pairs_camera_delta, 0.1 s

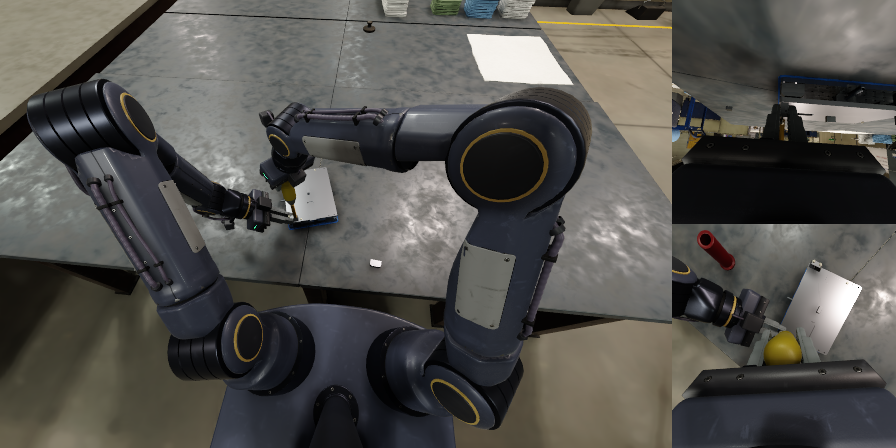R -129 -106 623, -26 22 94, 76 -56 34, 34. L -145 -18 752, 75 20 63, -19 -85 50, 10. Base. Camera 692, 0 -51 -86

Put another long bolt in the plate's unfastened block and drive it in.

R: position x=+0 y=+3 z=+5 rotation rx=+0.1 ry=+0.2 rz=+0.0 grip=-34 | L: position x=-1 y=-1 z=+0 rotation rx=-0.1 ry=+0.0 rz=+0.0 grip=+15
